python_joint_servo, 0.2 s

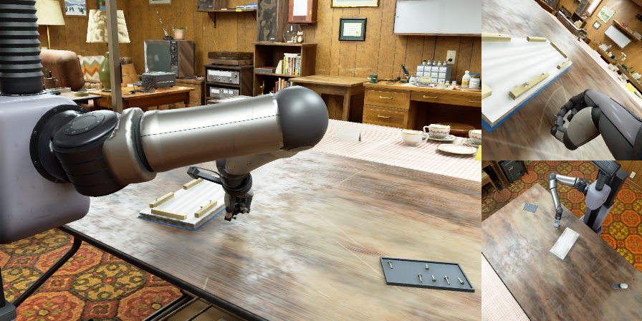R joints 113 55 47 124 51 36 -102, 461 -85 14, -5 19 -98, 97 26 0, 0, tips 15 34 90, 16 44 91, 5 37 59, -8 34 53. Torso joints 654. Base. Camera -301 -707 438, 76 59 -27, 62 -79 1
arm.servo_j([1.975, 0.960, 0.817, 2.161, 0.892, 0.627, -1.781])
arm.gripper.move(0.000)
arm.move_thumb(0.015, 0.034, 0.090)
arm.move_index(0.016, 0.044, 0.091)
arm.move_middle(0.005, 0.037, 0.059)
arm.move_ring(-0.008, 0.034, 0.053)
torso.move(0.654)
base.move(0.000, 0.000, 0.000)

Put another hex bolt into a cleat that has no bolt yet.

arm.servo_j([1.921, 0.983, 0.821, 2.137, 0.850, 0.563, -1.766])
arm.move_thumb(0.015, 0.034, 0.089)
arm.move_middle(0.005, 0.037, 0.060)
